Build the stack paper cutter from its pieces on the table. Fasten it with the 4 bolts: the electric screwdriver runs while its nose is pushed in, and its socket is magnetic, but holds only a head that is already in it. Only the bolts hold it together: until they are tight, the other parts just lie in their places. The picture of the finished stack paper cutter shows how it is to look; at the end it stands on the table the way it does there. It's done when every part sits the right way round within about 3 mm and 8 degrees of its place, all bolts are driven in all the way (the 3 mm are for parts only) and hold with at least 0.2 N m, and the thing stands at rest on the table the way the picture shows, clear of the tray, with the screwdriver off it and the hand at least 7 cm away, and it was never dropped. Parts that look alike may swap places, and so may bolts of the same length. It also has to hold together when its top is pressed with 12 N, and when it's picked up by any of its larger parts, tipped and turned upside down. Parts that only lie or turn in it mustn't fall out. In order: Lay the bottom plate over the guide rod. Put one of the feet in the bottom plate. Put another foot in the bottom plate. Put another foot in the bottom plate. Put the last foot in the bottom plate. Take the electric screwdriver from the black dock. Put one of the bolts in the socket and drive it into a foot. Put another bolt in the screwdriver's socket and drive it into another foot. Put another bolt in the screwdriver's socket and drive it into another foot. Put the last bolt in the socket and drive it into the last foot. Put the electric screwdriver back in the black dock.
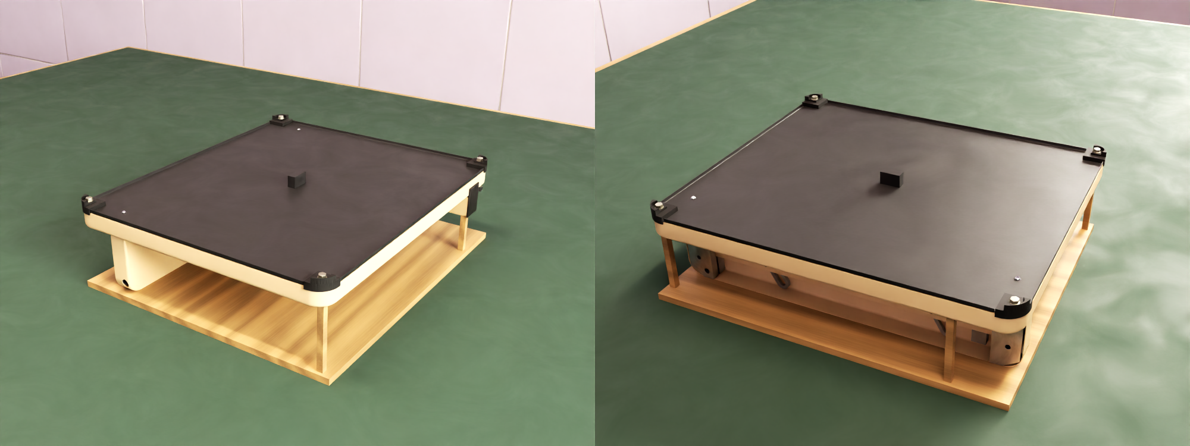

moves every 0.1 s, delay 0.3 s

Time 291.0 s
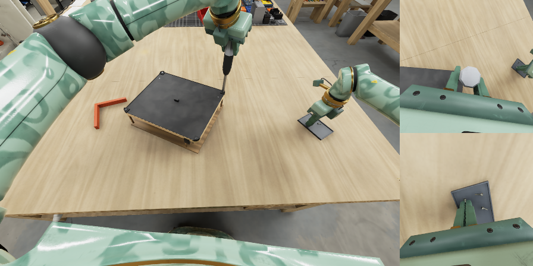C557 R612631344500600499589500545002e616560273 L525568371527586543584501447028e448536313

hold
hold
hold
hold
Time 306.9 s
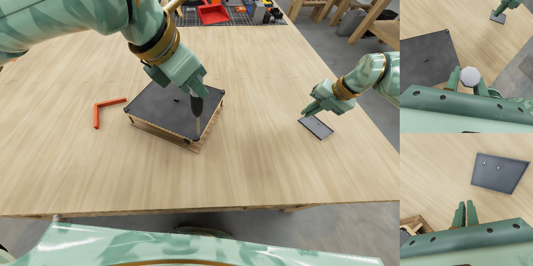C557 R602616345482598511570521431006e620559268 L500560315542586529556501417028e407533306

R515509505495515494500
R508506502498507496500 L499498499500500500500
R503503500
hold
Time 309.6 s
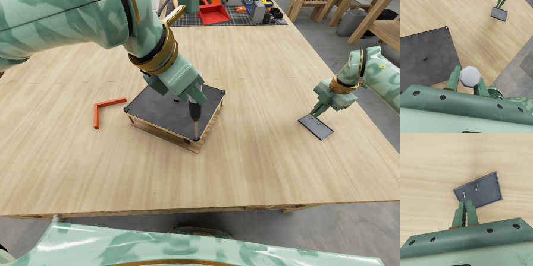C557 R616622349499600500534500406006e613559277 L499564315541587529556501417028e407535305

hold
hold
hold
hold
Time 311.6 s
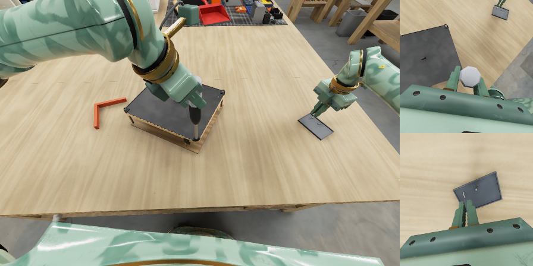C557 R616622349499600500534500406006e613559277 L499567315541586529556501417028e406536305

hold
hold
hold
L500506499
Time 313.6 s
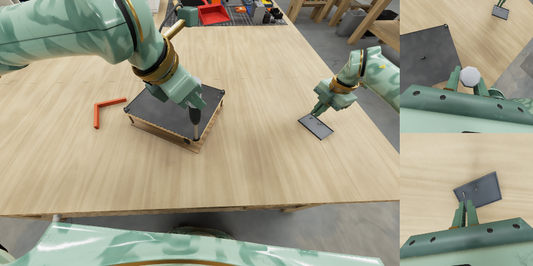C557 R616622349499600500534500406006e613559277 L499568315542586529556501417028e405536305

hold
hold
L500507500
hold
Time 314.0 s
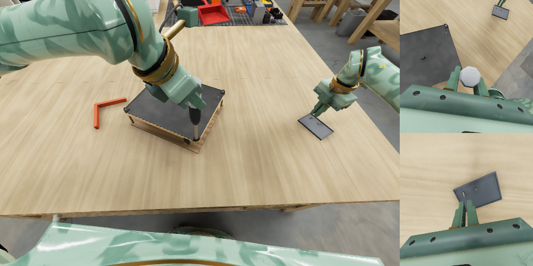C557 R616622349499600500534500406006e613559277 L499568315541586529556501417028e406536305

hold
hold
hold
hold
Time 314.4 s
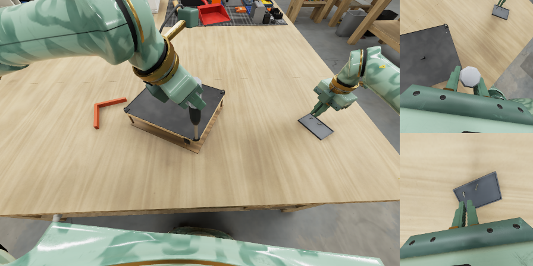C557 R616622349499600500534500406006e613559277 L499568315541586529556501417028e405536305

hold
hold
hold
hold
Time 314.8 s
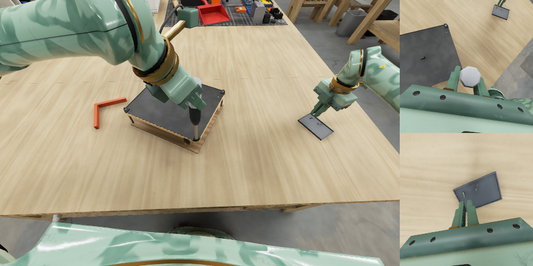C557 R616622349499600500534500406006e613559277 L499568315541586529556501417028e405536305

hold
hold
L500507500
hold
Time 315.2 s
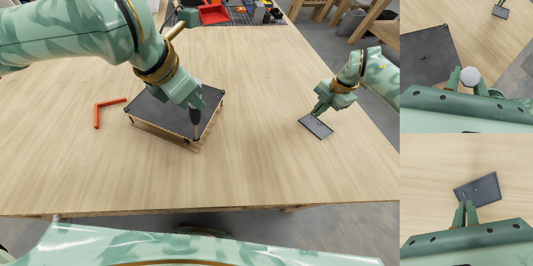C557 R616622349499600500534500406006e613559277 L499568315541586529556501417028e405536305

hold
hold
hold
hold
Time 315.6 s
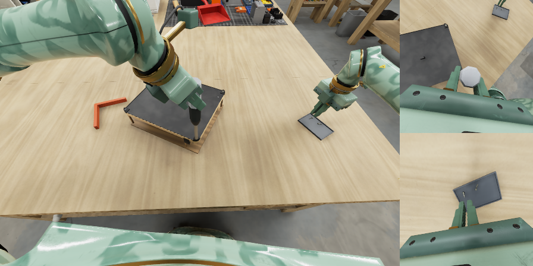C557 R616622349499600500534500406006e613559277 L499568315541586529556501417028e405536305

hold
hold
hold
hold
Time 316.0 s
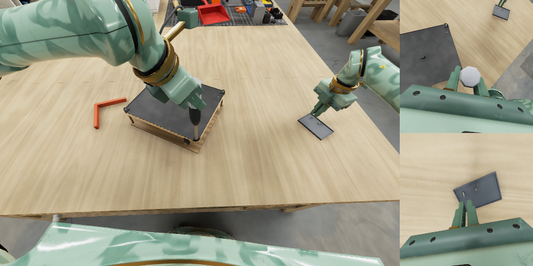C557 R616622349499600500534500406006e613559277 L499568315541586529556501417028e405536305

hold
hold
hold
hold
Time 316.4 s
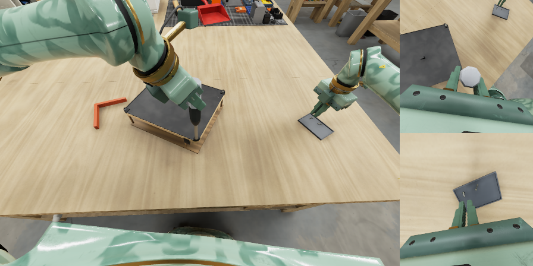C557 R616622349499600500534500406006e613559277 L499568315541586529556501417028e405536305

hold
hold
R500502501
R501505502
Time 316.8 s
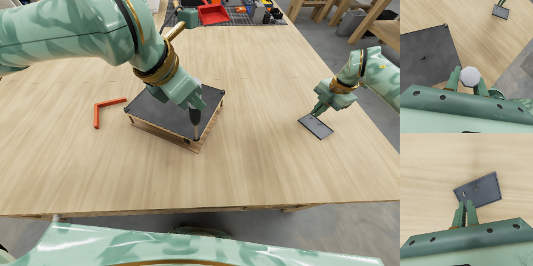C557 R616622349499600500534500406006e613559277 L499568315541586529556501417028e405536305

R501510502
R501516503
R501518503
R501514502
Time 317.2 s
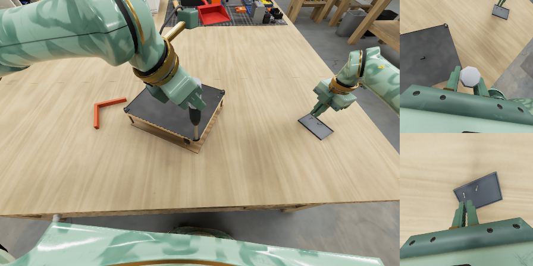C557 R616623350499600500534500406006e612559278 L499568315541586529556501417028e405536305

R500508501
R500505500
R500503500
R500503500
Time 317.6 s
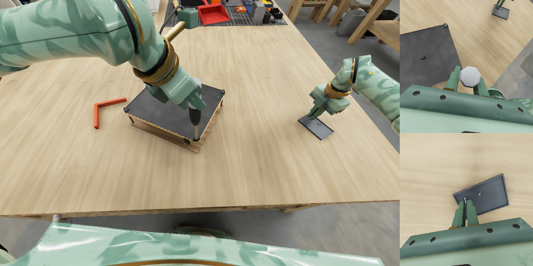C557 R616630350499600500534500406006e609562279 L499568315541586529556501417028e405536305

R500502500
hold
R500501500500500500494
hold
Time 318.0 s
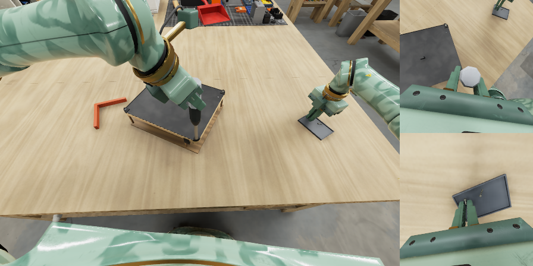C557 R616631351499600500534500406006e609562279 L499568315541586529556501417028e405536305

hold
hold
hold
hold
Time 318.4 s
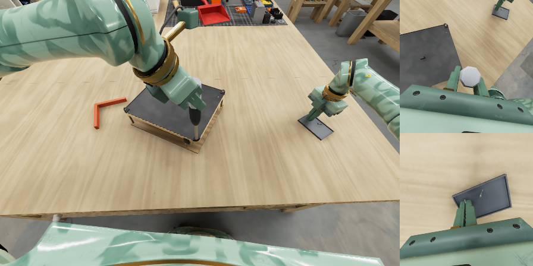C557 R616631351499600500534500406002e609562279 L499568315542586529556501417028e405536305

hold
hold
hold
hold
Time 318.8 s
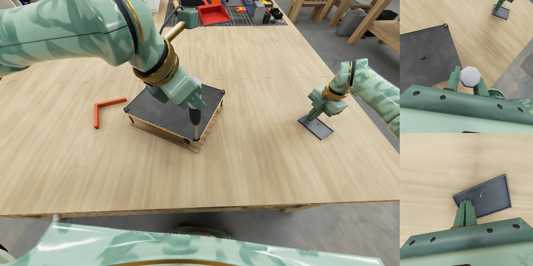C557 R616631351499600500534500406002e609562279 L499568315542586529556501417028e405536305

hold
hold
hold
hold
